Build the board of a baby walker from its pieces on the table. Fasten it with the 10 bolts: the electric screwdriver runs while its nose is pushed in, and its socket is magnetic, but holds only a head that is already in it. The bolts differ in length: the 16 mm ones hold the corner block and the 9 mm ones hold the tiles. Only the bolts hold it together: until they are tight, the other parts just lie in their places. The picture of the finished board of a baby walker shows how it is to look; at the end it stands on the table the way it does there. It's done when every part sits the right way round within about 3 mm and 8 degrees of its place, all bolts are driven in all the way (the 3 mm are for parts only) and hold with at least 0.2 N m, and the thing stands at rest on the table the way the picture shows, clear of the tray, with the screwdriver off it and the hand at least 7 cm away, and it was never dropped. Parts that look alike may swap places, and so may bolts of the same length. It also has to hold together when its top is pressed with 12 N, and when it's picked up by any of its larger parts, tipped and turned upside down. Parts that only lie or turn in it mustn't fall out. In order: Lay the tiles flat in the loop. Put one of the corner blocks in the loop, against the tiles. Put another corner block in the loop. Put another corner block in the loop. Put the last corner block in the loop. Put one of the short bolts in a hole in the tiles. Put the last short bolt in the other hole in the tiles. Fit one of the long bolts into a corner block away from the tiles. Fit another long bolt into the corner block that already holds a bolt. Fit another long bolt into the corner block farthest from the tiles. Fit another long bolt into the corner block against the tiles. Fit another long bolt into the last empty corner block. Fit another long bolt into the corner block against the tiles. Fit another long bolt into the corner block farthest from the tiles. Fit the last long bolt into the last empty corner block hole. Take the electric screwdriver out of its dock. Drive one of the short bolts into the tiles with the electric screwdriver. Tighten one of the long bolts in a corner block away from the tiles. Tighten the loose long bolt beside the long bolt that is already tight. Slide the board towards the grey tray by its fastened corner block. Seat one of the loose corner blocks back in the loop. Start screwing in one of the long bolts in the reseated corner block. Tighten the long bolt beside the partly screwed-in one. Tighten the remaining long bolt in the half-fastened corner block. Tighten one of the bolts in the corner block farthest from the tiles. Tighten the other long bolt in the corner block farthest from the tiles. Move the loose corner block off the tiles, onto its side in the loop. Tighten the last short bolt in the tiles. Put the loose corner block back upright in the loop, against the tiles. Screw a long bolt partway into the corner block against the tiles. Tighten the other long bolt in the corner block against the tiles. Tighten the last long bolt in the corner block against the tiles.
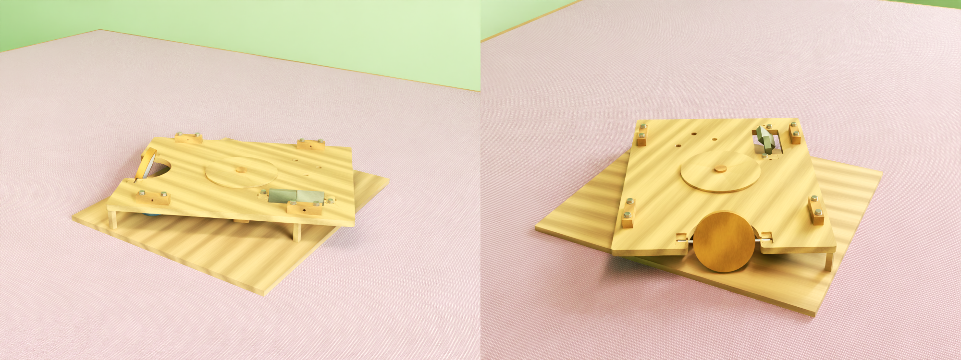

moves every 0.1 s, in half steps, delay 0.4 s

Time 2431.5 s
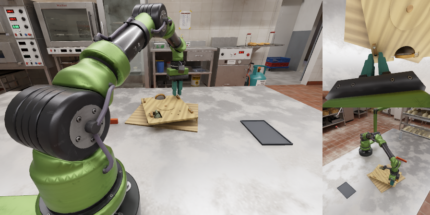C526 R514570426500600500406500467016e488495355

R497502497500420500500
R498500496500420500500
R501500496500420500503
R500500497500420500500
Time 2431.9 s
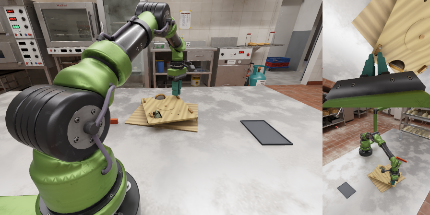C526 R513570426500600500440500420013e490494354

R500500497499420499500
R501500496499424499497
R501500496500440500500
R500500497500458500500
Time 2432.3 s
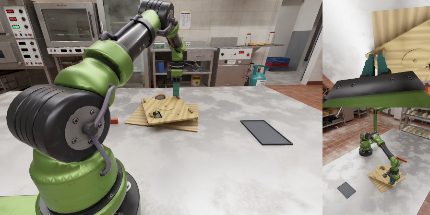C526 R513570425500600500495500400015e492493352

R501500499500480500500
R500498500500494500500
hold
hold
